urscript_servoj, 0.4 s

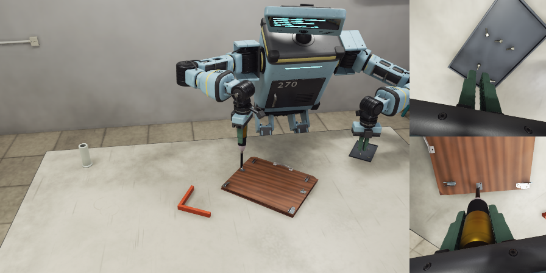R joints 128 64 -96 110 95 -91 -13, 476 -333 174, 0 1 -100, 86 -51 0, 35. L joints 95 51 -79 121 -107 90 -125, 424 219 44, 0 0 -100, 22 98 0, 8. Torso joints 377. Base. Camera 1791 -573 995, -85 6 -52, 8 100 -3
servoj([2.2411, 1.1099, -1.6671, 1.9238, 1.6566, -1.5841, -0.2259]) # right
rq_move(175) # right
servoj([1.6575, 0.8950, -1.3813, 2.1096, -1.8685, 1.5792, -2.1754]) # left
rq_move(236) # left
set_torso([0.377])
set_base([0.000, 0.000, 0.0000])

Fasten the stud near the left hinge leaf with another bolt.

servoj([2.2345, 1.1112, -1.6683, 1.9258, 1.6528, -1.5804, -0.2253]) # right
rq_move(198) # right
rq_move(234) # left
set_base([0.000, 0.000, -0.0001])
